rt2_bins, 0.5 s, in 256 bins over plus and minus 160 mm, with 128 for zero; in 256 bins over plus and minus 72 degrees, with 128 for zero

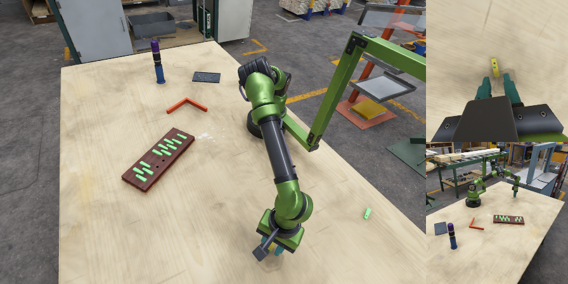R 277 439 794, 0 0 -100, -54 84 0, 28. Camera 520 583 1430, -29 -63 -72, -91 41 1

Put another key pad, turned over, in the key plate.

0 128 128 115 129 128 127 178
